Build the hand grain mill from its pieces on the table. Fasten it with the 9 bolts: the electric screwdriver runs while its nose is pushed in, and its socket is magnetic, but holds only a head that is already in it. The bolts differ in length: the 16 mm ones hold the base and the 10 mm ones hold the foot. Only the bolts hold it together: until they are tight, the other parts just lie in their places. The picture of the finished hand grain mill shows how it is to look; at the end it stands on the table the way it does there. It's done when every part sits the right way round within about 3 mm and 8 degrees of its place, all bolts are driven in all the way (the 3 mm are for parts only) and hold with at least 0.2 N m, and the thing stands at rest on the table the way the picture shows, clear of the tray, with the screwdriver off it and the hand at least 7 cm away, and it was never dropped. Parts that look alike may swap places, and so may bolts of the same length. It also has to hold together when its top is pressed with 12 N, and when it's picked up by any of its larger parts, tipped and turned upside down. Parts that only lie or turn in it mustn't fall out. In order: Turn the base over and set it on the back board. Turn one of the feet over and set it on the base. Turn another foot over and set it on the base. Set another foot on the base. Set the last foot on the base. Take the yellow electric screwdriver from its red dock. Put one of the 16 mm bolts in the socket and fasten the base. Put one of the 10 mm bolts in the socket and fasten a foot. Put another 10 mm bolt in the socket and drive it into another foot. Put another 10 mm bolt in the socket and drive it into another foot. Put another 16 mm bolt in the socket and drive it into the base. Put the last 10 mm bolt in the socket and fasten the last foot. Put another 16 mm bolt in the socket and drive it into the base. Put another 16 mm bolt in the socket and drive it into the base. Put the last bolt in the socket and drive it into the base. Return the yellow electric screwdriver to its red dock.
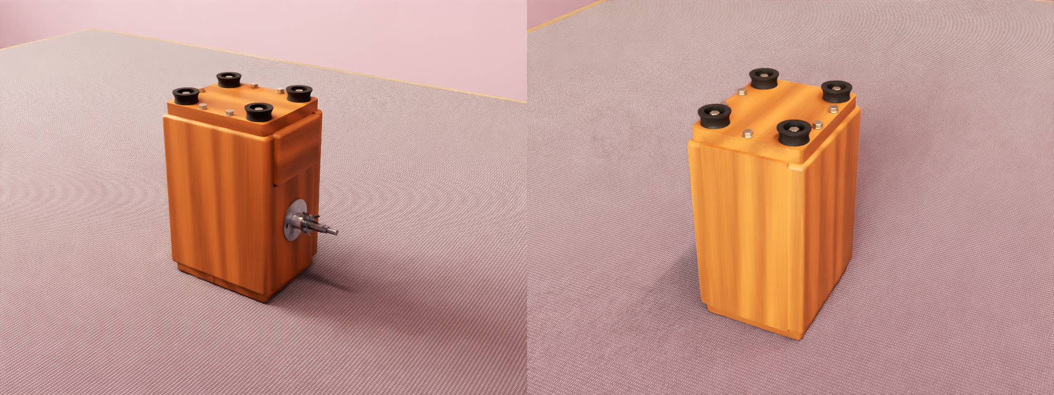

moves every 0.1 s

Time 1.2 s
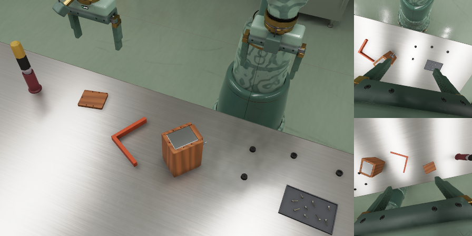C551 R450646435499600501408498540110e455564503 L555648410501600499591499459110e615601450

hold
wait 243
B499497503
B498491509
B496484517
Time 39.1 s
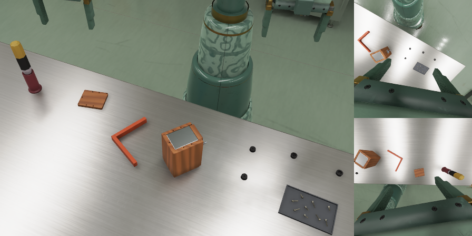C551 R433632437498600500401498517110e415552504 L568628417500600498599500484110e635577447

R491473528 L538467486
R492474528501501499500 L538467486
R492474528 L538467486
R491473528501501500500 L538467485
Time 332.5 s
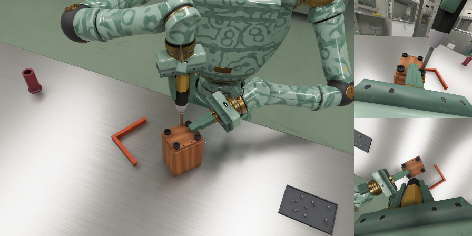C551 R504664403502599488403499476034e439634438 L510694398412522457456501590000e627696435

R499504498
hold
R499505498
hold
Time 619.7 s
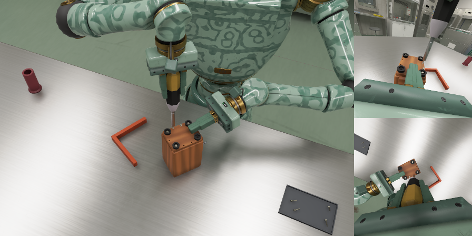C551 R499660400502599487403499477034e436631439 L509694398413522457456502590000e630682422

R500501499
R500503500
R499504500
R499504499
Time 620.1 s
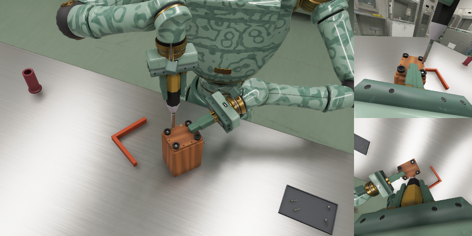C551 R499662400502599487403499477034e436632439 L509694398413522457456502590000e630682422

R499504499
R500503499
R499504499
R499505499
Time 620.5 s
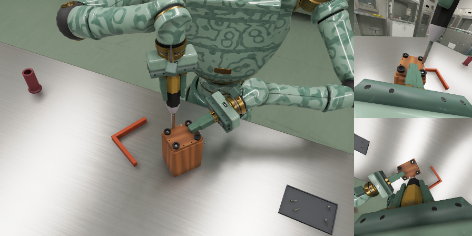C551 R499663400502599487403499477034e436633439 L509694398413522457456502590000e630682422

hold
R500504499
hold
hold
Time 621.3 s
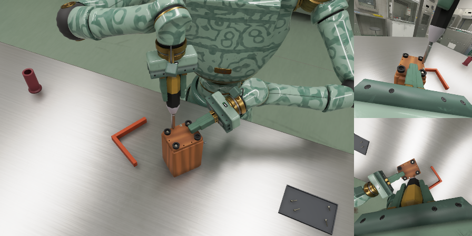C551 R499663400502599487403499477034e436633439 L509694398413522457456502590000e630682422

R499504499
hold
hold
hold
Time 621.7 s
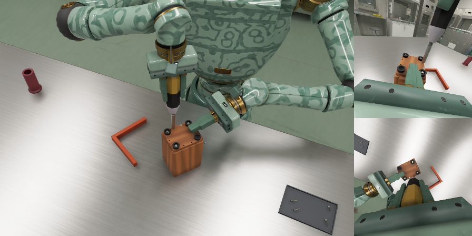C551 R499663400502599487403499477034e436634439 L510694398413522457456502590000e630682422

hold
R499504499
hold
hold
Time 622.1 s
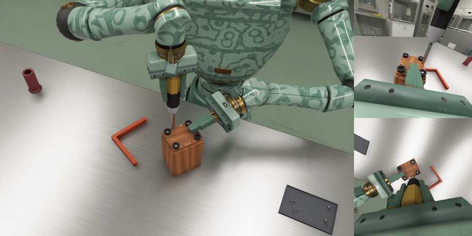C551 R499663400502599487403499477034e436634440 L510694398413522457456502590000e630682422

hold
R500504499
hold
hold
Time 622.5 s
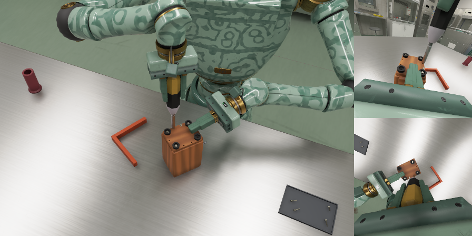C551 R499664400502599487403498477034e436634439 L510694398413522457456502590000e630682422

R499504499
hold
hold
hold
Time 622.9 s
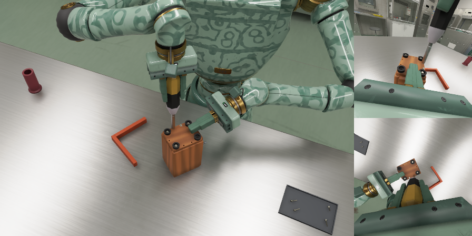C551 R499664400502599487403499477034e436634439 L510694398413522457456502590000e630682422

R500504499
hold
hold
R499504498
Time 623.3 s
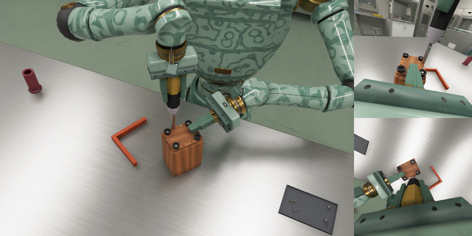C551 R499664400502599487403498477034e436634439 L510694398413522457456502590000e630682422

hold
hold
hold
R499504499
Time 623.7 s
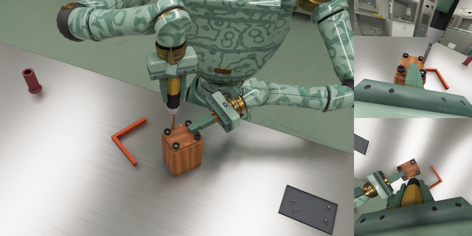C551 R499664400502599487403499477034e436634439 L510694398413522457456502590000e630682422

hold
hold
R500504499
hold
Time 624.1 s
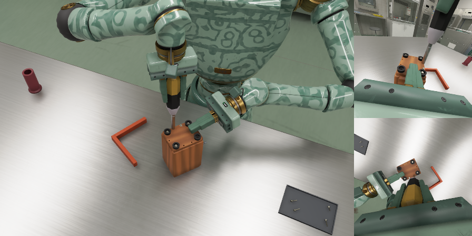C551 R499664400502599487403499477034e436634439 L510694398413522457456502590000e630682422

hold
R499504499
hold
hold
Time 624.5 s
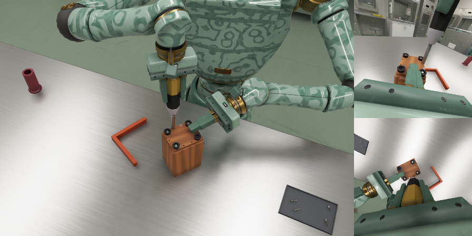C551 R499664400502599487403499477034e436634439 L510694398413522457456502590000e630682422

hold
hold
hold
hold
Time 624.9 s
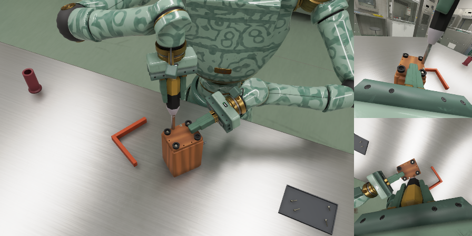C551 R499664400502599487403499476034e436634439 L510694398413522457456502590000e630682422

hold
hold
hold
hold
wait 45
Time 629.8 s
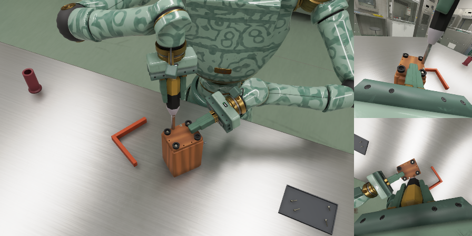C551 R499664400502599487403499477034e436634439 L510694398413522457456502590000e630682422

hold
hold
hold
hold
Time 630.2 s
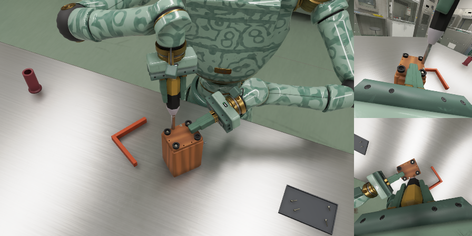C551 R499664400502599487403499477034e436634439 L510694398413522457456502590000e630682422

hold
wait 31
L500515500
R499501499
R500498499
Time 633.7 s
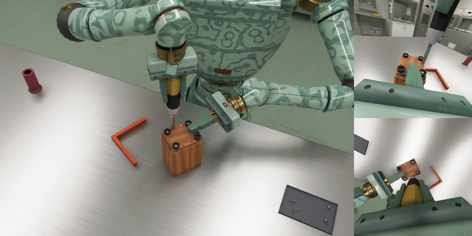C551 R499664400502599487403499477034e436634439 L510694398413522457456502590000e630682422

R500494499 L500514500
R499488499 L500512500
R499481499 L501509500
R499479500 L501506501
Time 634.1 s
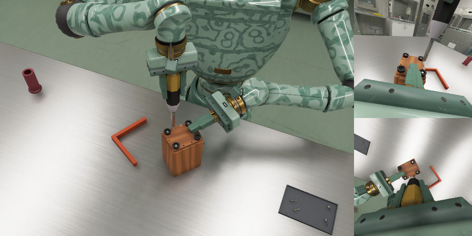C551 R498660400502599487403499477034e436630440 L510694398413523457456502590000e630681421

R500483500 L504501502
R500486499 L508495504
L516489508
R500496501 L523485512501500499500
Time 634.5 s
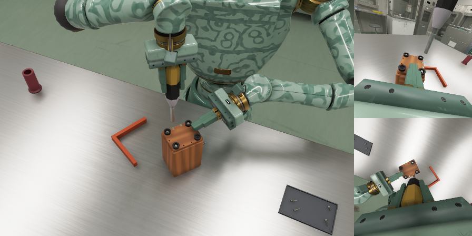C551 R498654400502599487403499477034e437626440 L513692399413526457456501590000e633678421

L531486515504499500500
L535488516508497501500
L535492512514495503500
L533495506520493504500
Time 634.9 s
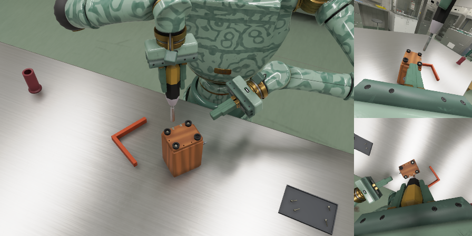C551 R498654400502599487403499477034e437626440 L526687405415530457453491588000e645673425

L531498498527491505500
L529501493531489505500
L528503489533486505500
L528505487533485505500
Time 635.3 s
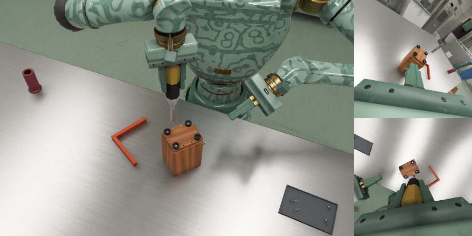C551 R498654400502599487403499477034e437626440 L539688403419542459442454567000e655665429

L527506485532484505500
L526508484532483505500
L525508485531482504500
L525509485530481503500
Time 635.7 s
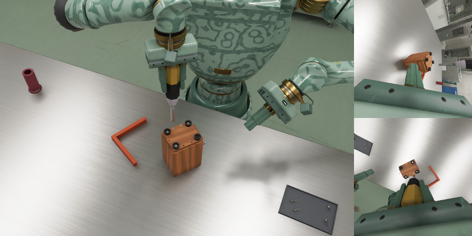C551 R498655400502599487403499477034e437626440 L550691396425555463435428524000e661659432

L526509484530479503500
L525509484529479503514
L525510484528478502512
L525510483527476502500
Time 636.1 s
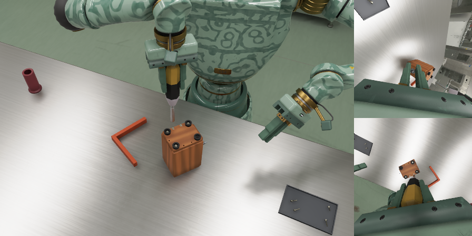C551 R498655400502599487403499477034e437626440 L560694389434567467439426472012e664654434

L524510484526475502500
L523509483525475501500
L524510483525474500500
L524511483524473500500
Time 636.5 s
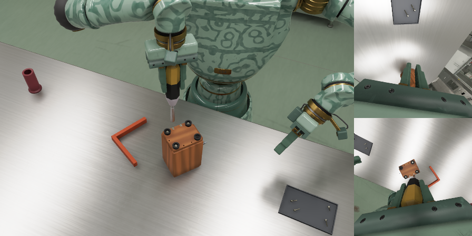C551 R498655400502599487403499477034e437626440 L569698382444578472459444428012e663652433

L523511483523472500500
L523511483522471499500
L523511483520471499500
L523511483519470498500
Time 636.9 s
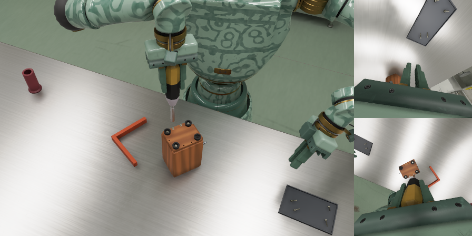C551 R498655400502599487403499477034e437626440 L579703375455586477494471404012e661651430

L524512483519469498500e491493490
Re501504499 L524512483518468497500
L523512483516468496500
L523513483515468496500
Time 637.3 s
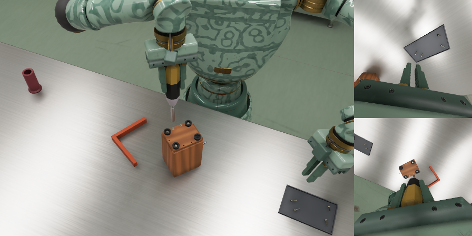C551 R498655400502599487403499477034e437627440 L588708367468593483538496407012e658649426

L523514483514468495500
L523514484513467495500
L521515485512466494500
L520516485511466494500
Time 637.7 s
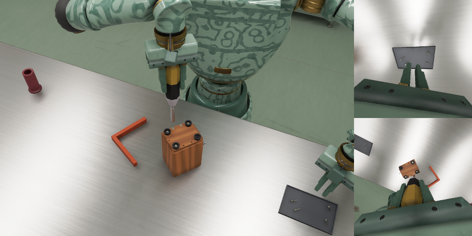C551 R498655400502599487403499477034e437627440 L597714360481598489576508435012e652649422

L519518485509466493500
L518519487508466492500
L515519490507469492500
L511517493505474493500
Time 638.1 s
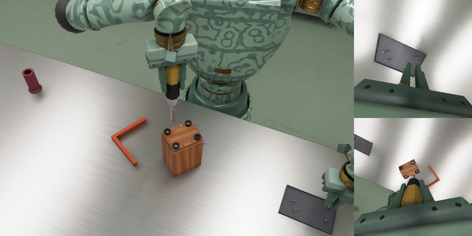C551 R498655400502599487403499477034e437627440 L605722354495600496598504478012e644650416

L507513496503481495500
L504508498501487497500
L502504500500494498500
L501501500500498499500
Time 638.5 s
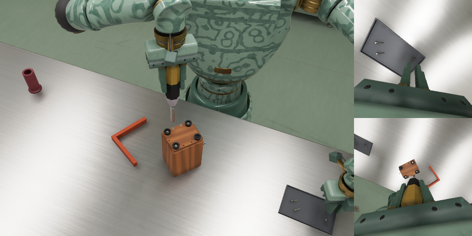C551 R498655400502599487403499477034e437627440 L607727352501600499600499499012e640651414

hold
hold
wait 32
L500500502
L500500504
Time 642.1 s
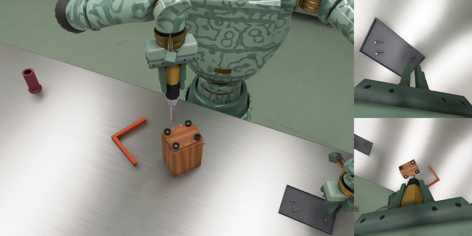C551 R498655400502599487403499477034e437627440 L607727352501600499600499499012e640651414

L500500507
L500502510
L500505511
L499507508
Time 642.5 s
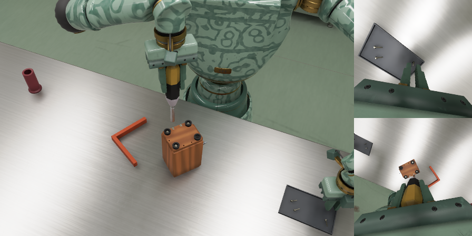C551 R498655400502599487403499477034e437627440 L607728355501600499600499499012e643652416

L499508504
L500507501
L500505501
L500502501
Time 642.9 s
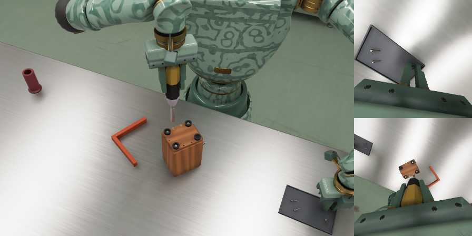C551 R498655400502599487403499477034e437627440 L606731356501600499600499499012e643653416

L500501501e499497499
hold
hold
hold
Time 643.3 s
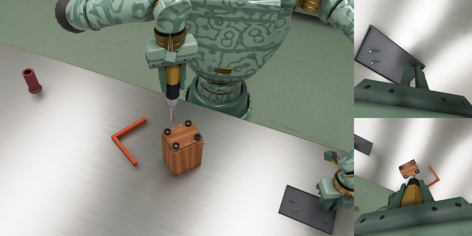C551 R498655400502599487403499477034e437627440 L606731356501600499600499499012e642652415

L500500501500500500496
hold
L500500501500500500497
hold
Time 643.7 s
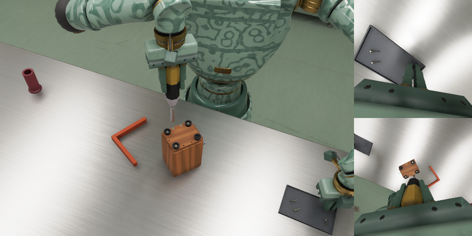C551 R498655400502599487403499477034e437627440 L606731356501600499600499499006e642652415

hold
L500500500500500500504
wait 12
L500500501500500500490
L500498501
L499497501
L497495501
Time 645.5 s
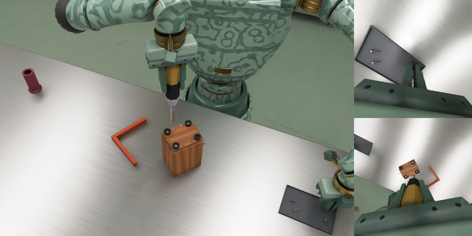C551 R498655400502599487403499477034e437627440 L606731356501600499600499499006e642652415

L495495502
L495498503
L496503503
L497504502
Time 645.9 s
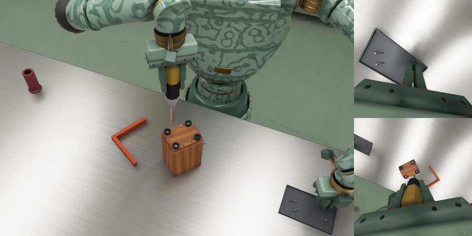C551 R498655400502599487403499477034e437627440 L604731357501600499600499499006e642652415

L499502501500500500515
L500500501500500500505
hold
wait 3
L500498501
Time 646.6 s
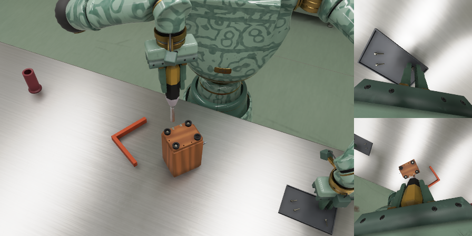C551 R498655400502599487403499477034e437627440 L604731357501600499600499499011e642652415

L500495500
L501492498500498500500
L501490495500495500500
L501490491500492500500
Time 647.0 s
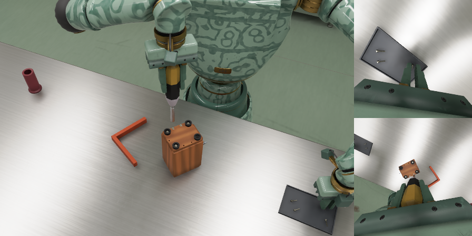C551 R498655400502599487403499477034e437627440 L604729356501600499600499502011e642651415

L501492490500491500500
L501494492500492500500
L501496496
L501498499499498500500
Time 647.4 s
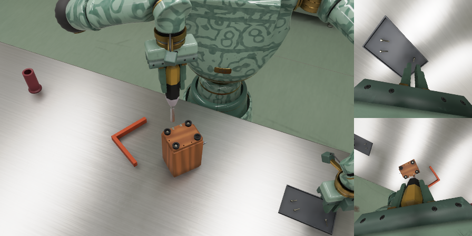C551 R498655400502599487403499477034e437627440 L605727353501600499599499513011e639650413

hold
hold
hold
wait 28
L500499501500500500504
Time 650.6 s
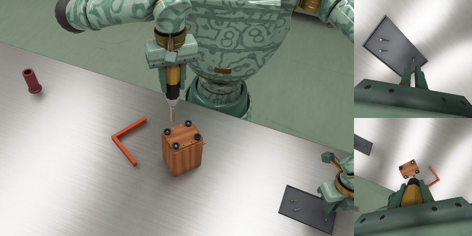C551 R498655400502599487403499477034e437627440 L605727353501600499599499513011e640650414

hold
L500500501500500500497
L500501503
L499503504
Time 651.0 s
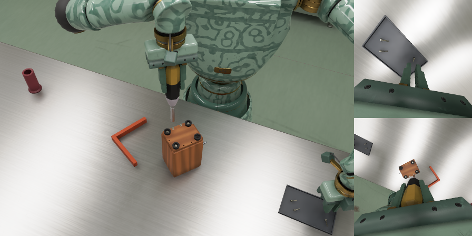C551 R498655400502599487403499477034e437627440 L605727353501600499599499513012e640650414

L499505505500499500500
L500507504
L500507502
L500506501
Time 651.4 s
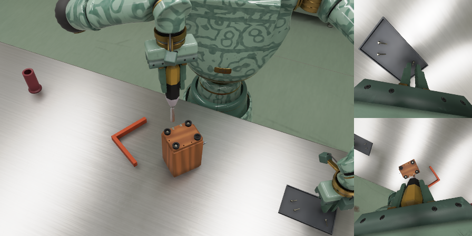C551 R498655400502599487403499477034e437627440 L605730354501600499599499514012e640652414

L500505500
L500504500
L500502500
L500501501
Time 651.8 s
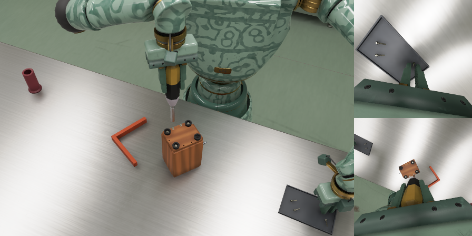C551 R498655400502599487403499477034e437627440 L605732354501600499599499514012e639653414

hold
hold
L500500501500500500496
hold
L501501501500500500497
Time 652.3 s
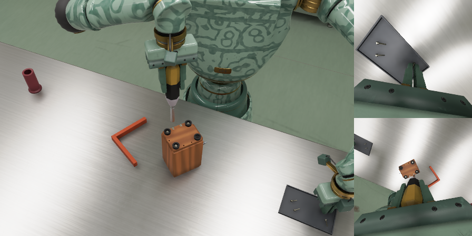C551 R498655400502599487403499477034e437627440 L604732354501600499599499514002e640653414

hold
hold
hold
hold
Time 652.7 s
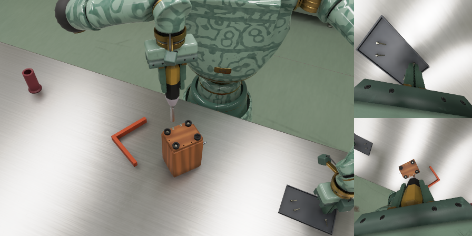C551 R498655400502599487403499477034e437627440 L604732354501600499599500514002e640653414

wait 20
L501499501
L501497501500501500500
L500493499499504501500
L498487496498508502500
